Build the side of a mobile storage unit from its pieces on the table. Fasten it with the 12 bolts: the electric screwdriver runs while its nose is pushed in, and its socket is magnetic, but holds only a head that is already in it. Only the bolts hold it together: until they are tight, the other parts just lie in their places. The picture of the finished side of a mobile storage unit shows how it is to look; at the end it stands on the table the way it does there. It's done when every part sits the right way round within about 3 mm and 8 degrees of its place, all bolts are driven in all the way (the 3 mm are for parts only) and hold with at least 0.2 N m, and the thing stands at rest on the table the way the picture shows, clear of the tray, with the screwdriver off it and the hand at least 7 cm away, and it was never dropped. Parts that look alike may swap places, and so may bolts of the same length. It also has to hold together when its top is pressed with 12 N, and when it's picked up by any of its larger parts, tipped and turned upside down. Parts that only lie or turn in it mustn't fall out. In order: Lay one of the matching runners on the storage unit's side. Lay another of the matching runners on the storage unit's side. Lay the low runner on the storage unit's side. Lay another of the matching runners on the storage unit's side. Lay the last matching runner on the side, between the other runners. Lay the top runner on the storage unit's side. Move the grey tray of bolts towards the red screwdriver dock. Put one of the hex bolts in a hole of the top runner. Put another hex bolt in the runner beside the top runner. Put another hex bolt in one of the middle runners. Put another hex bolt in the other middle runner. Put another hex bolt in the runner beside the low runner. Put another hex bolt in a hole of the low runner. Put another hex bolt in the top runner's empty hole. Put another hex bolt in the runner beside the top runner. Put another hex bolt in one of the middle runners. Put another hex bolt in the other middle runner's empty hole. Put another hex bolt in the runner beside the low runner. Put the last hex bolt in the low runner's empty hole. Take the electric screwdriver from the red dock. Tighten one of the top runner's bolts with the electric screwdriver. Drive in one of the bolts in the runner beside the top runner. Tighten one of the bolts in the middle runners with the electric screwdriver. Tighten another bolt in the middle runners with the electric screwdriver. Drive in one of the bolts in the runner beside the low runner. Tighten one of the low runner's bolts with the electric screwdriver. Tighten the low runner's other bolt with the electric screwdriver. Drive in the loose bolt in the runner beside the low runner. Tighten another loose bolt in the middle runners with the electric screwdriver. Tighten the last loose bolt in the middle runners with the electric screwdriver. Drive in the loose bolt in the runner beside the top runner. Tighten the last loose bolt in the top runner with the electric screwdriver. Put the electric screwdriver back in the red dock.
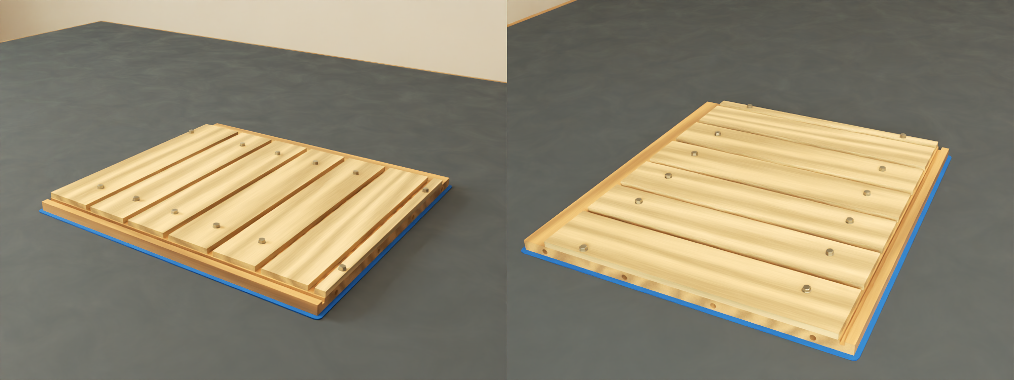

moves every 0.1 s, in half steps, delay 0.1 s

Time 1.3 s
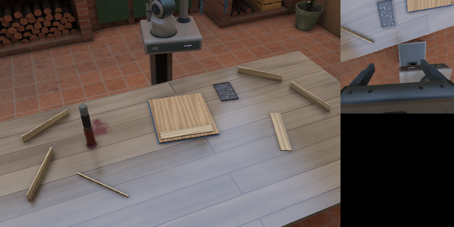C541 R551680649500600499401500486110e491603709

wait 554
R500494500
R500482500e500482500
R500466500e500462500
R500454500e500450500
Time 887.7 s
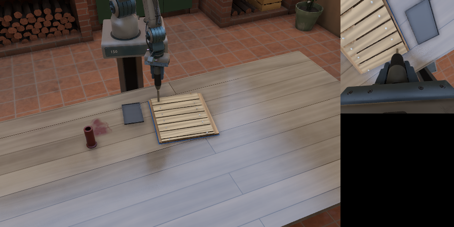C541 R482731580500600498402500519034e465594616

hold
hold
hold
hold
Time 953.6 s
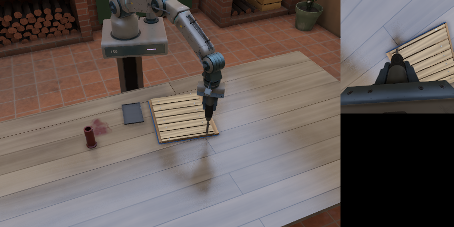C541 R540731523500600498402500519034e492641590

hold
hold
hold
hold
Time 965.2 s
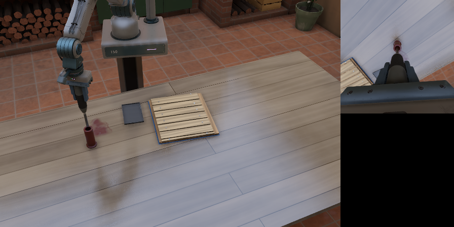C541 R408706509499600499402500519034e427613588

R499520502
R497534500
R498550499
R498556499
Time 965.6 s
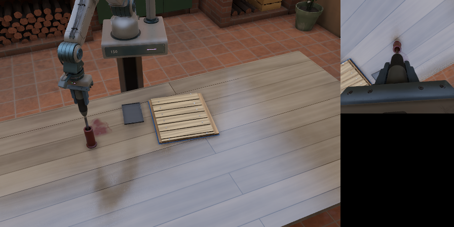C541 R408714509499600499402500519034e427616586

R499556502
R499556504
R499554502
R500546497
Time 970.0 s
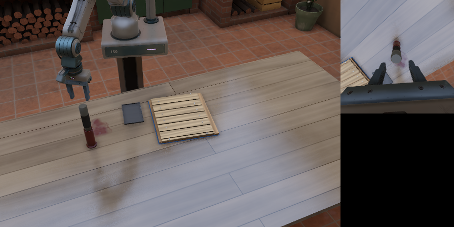C541 R407705509499600498402500519054e427612589

done
